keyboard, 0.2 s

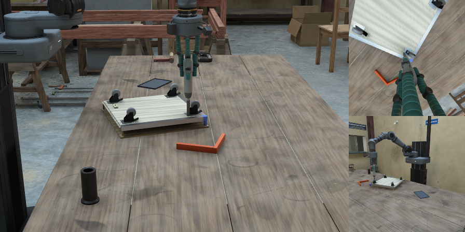R 45 453 1747, 2 100 2, 3 -2 100, 33. Base. Camera 649, 0 33 94, 100 1 0

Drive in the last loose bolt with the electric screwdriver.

> x14
